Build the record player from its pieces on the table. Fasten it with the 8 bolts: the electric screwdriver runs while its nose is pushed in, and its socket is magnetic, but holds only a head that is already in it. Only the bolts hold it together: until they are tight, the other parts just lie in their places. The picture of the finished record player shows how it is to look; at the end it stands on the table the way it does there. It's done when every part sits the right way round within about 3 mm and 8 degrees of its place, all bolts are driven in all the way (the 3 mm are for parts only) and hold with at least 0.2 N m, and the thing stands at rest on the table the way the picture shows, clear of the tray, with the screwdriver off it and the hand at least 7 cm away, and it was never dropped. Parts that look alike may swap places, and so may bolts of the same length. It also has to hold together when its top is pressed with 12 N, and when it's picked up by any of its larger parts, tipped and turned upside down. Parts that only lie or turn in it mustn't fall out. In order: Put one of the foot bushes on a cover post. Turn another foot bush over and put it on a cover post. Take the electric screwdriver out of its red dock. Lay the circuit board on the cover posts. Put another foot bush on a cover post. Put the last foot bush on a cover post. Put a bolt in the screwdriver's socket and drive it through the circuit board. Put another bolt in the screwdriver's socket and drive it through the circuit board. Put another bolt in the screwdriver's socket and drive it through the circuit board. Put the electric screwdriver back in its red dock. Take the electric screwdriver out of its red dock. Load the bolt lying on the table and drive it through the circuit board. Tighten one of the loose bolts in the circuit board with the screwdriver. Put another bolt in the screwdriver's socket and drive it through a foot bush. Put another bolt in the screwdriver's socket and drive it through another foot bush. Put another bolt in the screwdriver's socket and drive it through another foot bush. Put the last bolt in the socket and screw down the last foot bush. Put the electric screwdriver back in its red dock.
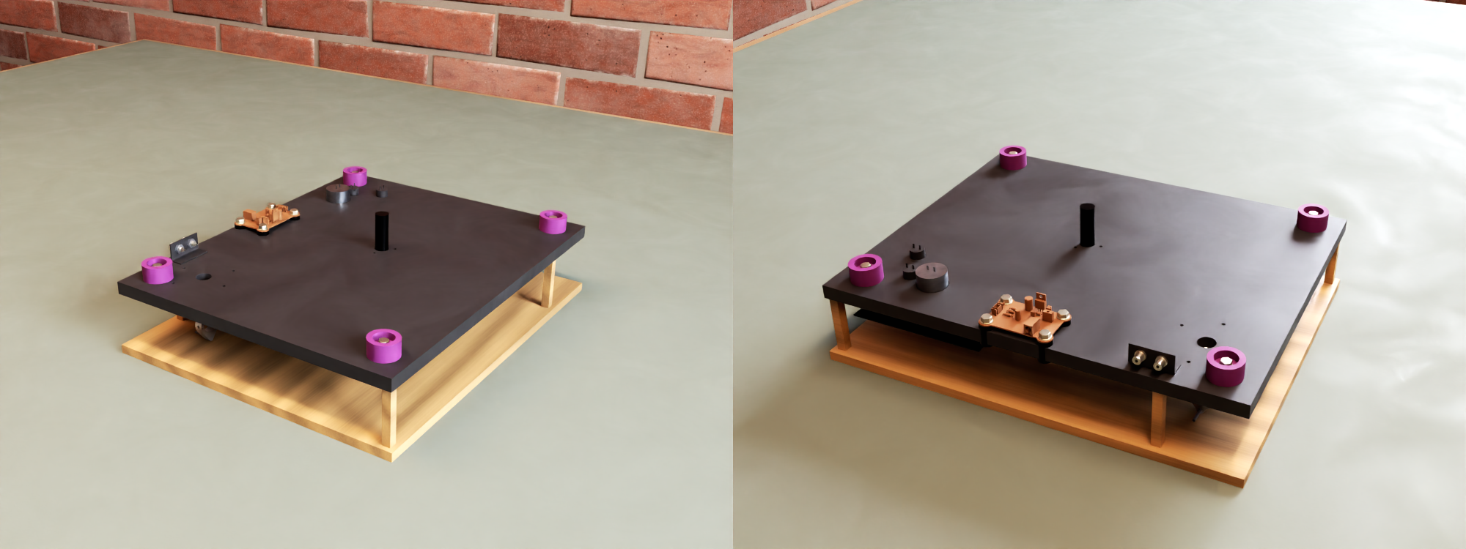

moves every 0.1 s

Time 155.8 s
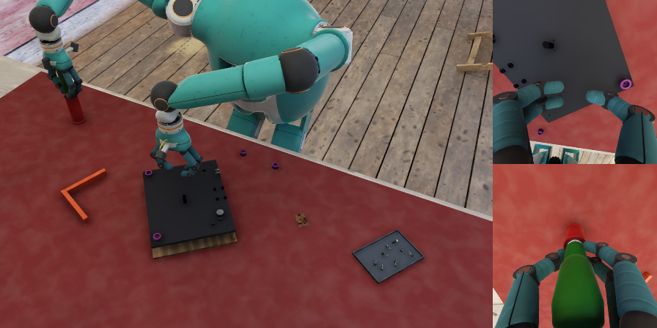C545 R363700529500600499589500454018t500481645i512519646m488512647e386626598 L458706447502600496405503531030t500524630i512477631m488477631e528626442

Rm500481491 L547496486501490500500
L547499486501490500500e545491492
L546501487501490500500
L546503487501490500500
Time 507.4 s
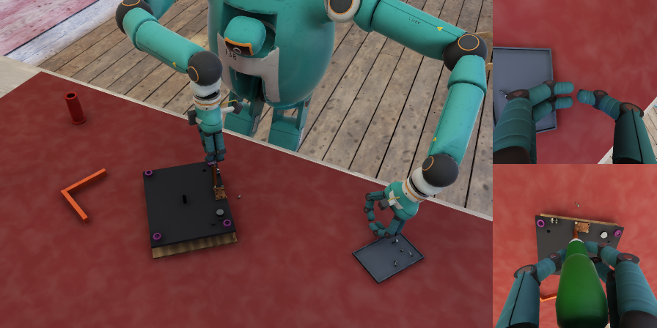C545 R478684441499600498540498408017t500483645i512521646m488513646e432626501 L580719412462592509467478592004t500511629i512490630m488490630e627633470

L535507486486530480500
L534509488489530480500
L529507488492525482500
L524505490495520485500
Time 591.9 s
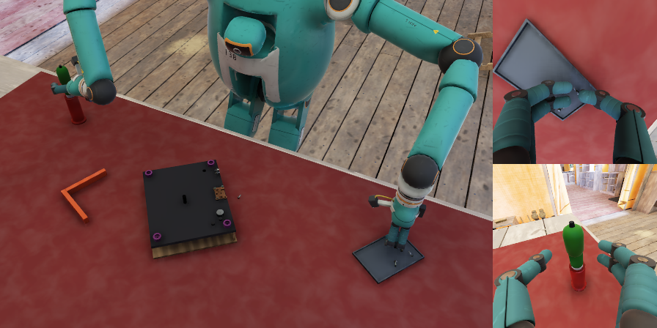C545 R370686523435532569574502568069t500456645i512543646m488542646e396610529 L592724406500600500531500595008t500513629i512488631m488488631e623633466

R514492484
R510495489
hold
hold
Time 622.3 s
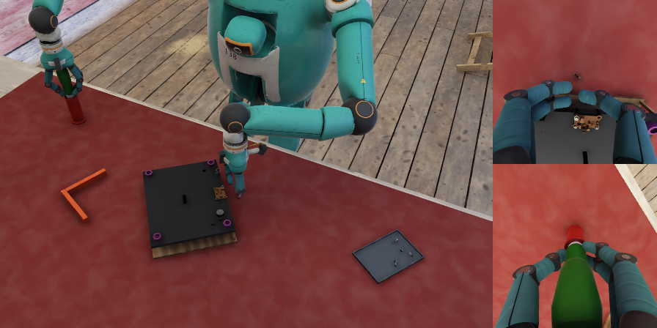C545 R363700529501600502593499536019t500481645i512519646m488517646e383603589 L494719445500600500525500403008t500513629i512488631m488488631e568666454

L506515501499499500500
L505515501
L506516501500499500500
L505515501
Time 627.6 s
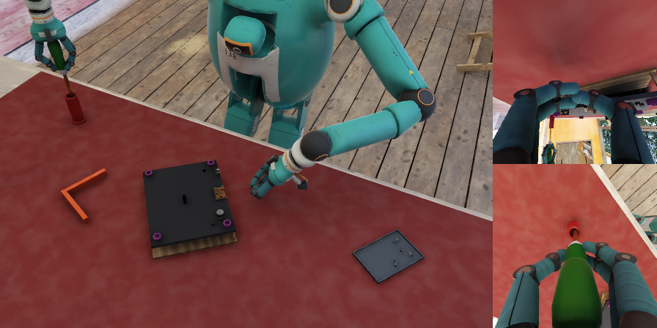C545 R365675528501600502593499536019t500481645i512519646m488517646e385599596 L506718442436576514468489406000t500504628i512498629m488496630e608667468

R526479472500500499500 L512491495489517528500e521516529
R533488465e498490473 L512491494488515528500i500503498
R536496463500500498500 L511492495487513529500i500503499m500504498
R537496462499500498500 L511489494484511530500t500496497
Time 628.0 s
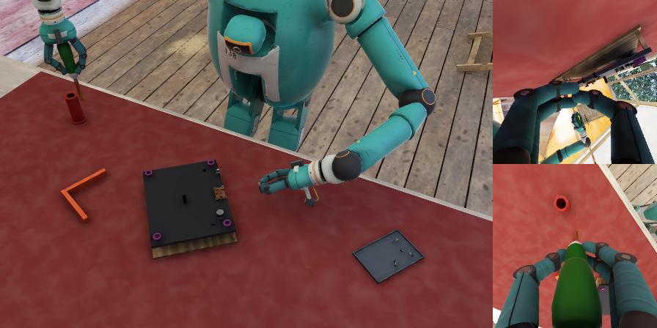C545 R379670512503600501593497536019t500481645i512519646m488517646e385595586 L511712439413545518461456419000t500505629i512497630m488497630e614675480

R537500463500500498500e501492462 L512494497484510529500m500503498
R537499462499500498500 L511492496484508529500i500503498
R537498462499500498500 L509492495484505528500
R536497463499500498500e507494461 L507493496486503523500
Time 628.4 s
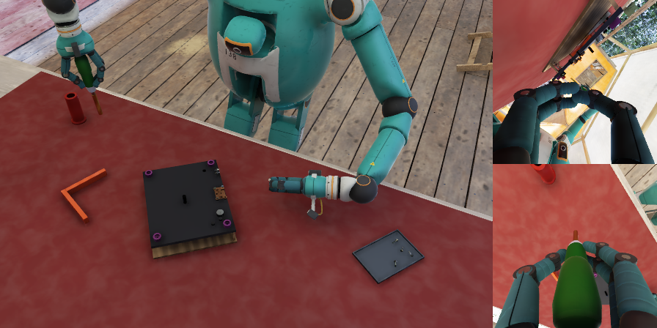C545 R396670495505600501593495536019t500482645i512519646m488516646e386592569 L515708437403510520479425437000t500505629i512497630m488497630e608688490

R537498465500500498500 L505497499490501517500
R538497466499500498500 L503499500495500509500
R540496467499500498500e513495464
R542498468499500498500
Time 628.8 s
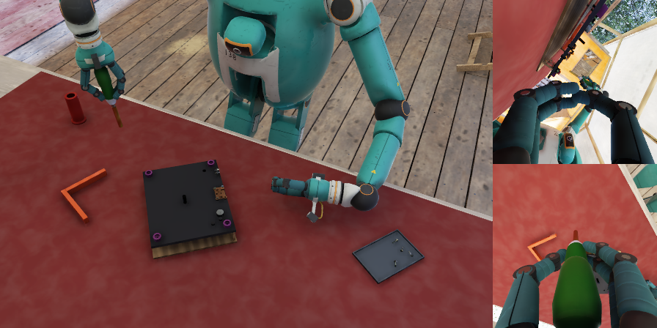C545 R413669480508600500593493536019t500482645i512519646m488516646e390590552 L517707437402500520488419442000t500505629i512497630m488497630e604692492

R544499469499500498500
R544499470499500498500e519498465
R544499471499500498500 L500500500
R544497472499500498500e523499467
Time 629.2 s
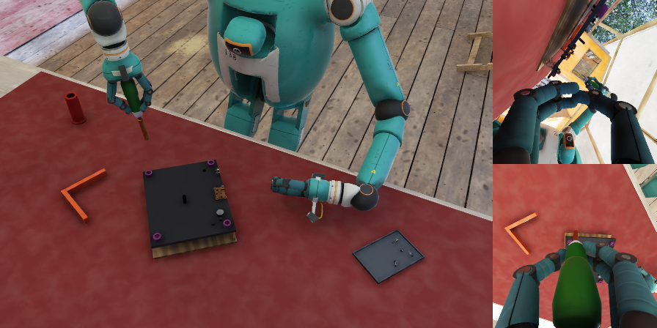C545 R433669467511599499593490536019t500482645i512519646m488516646e399590536 L516707437402500520488419442000t500505629i512497630m488497630e604692492

R544498474499500498500
R545497475499500498500e526501471
R546497477499500498500
R548496479499500498500e529500474
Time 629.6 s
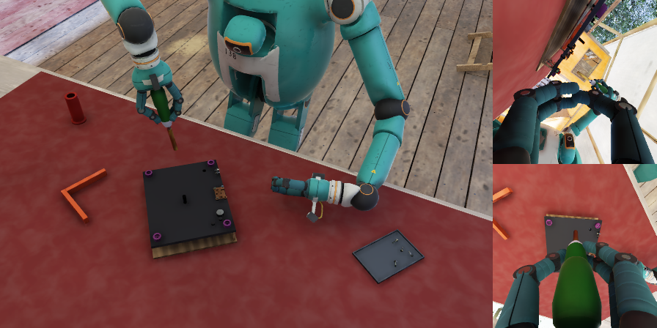C545 R453667456513599498593488536019t500482645i512519646m488516646e410590522 L516707437402500520488419442000t500505629i512497630m488497630e604691492

R549499482500500498500
R548496483499500498500
R548495483e532501480
R549498485499500498500
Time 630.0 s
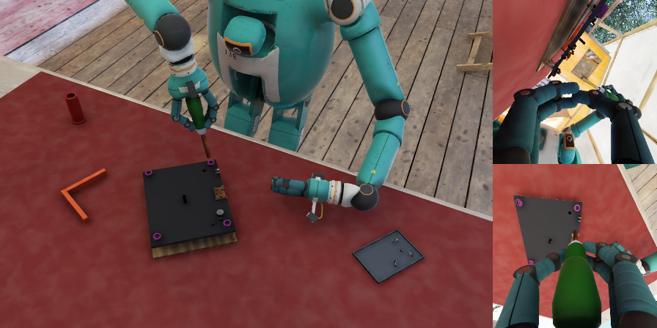C545 R475666448515599498592486536019t500482645i512519646m488516646e424591511 L516707437402500520488419442000t500505629i512497630m488497630e604691492

R551498485499500498500e536504481
R550499484499500498500
R549499483499500498500e541508484
R549499485499500498500i500481493
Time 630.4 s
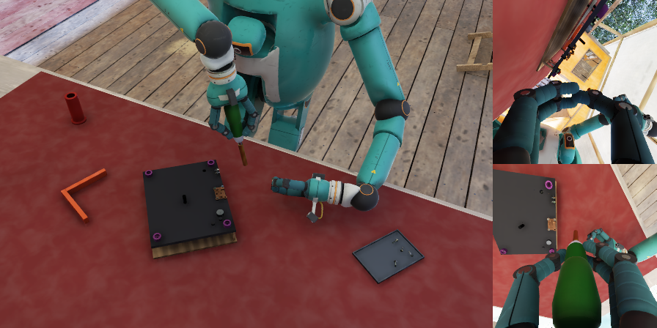C545 R497666441518598497592484536019t500482645i512519646m488516646e441595503 L516707437402500520488419442000t500505629i512497630m488497630e604691492

R547500487499500498500
R537508490
R525511493499501499500e523511495
R511511496
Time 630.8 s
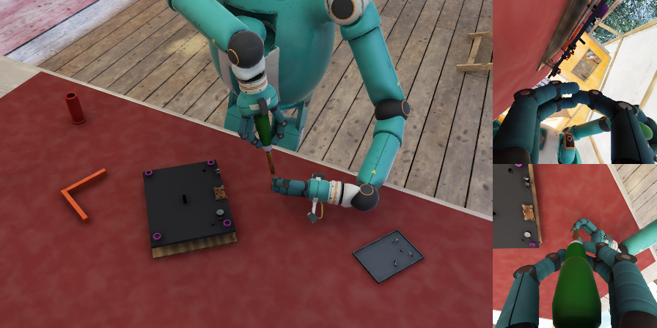C545 R512670437520598496592483536019t500482645i512519646m488516646e456601499 L517707437402500520488419442000t500505629i512497630m488497630e604691492

R502508499
hold
hold
R500499500 L500500500
hold
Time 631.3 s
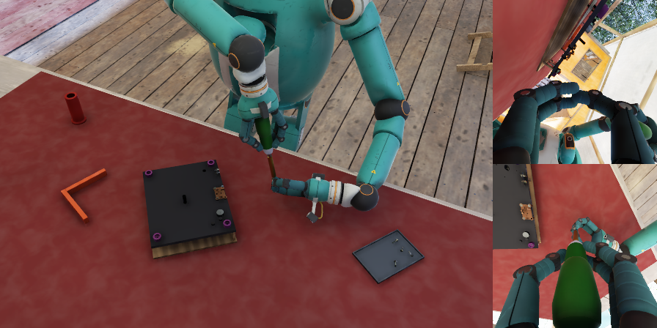C545 R512672436520598496592483536019t500482645i512519646m488516646e457602499 L516707437402500520488419442000t500505629i512497630m488497630e604691492

hold
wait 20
R500501501
R499503502
R498505503
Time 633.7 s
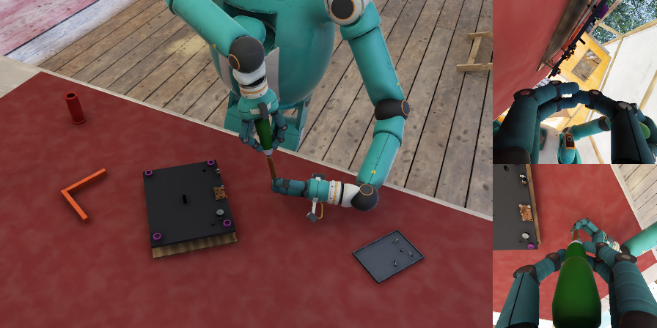C545 R512673437520598496592483536019t500482645i512519646m488516646e456602499 L516707437402500520488419442000t500505629i512497630m488497630e604691492

R498506503
R498505503
R499504501
hold
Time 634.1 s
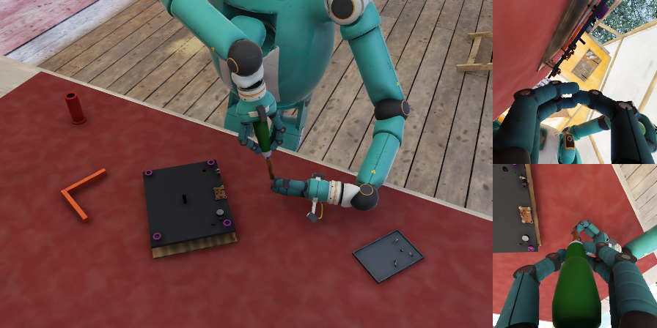C545 R511675438520598495592483536019t500482645i512519646m488516646e455603499 L516707437402500520488419442000t500504629i512497630m488497630e604691492

R500501501
Ri500481492
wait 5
L500499500
hold
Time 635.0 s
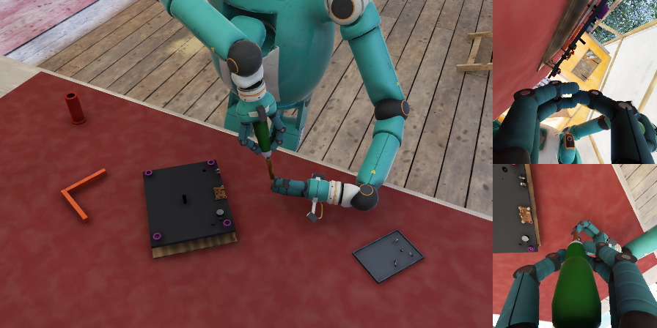C545 R511675438520598495592483536019t500482645i512519646m488516646e454603499 L516707437402500520488419442000t500504629i512497630m488497630e604691492

R501499500
R502499499
R503499499
R504499499501500502500
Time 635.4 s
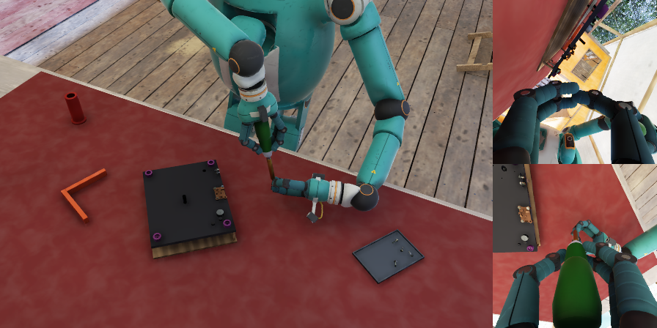C545 R512675438520598496592483536019t500482645i512519646m488516646e455603498 L517707437402500520488419442000t500504628i512497630m488497630e604691492

R508498499501500506500 Lm500504498
R511498499502502509500
R511499499502506510500
R509500499502516509500e533502502
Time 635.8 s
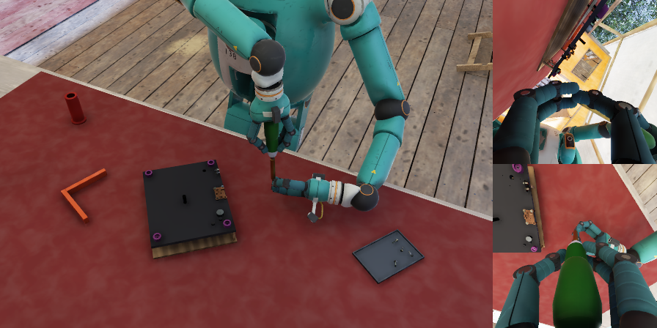C545 R516675437506600498596495528019t500482645i512519646m488516646e467604498 L517707437402500520488419442000t500504629i512497630m488497630e604691492

R507500499503529507500
R505499499502540505500
R502499500501546503500e515501503
R500499500500549501500
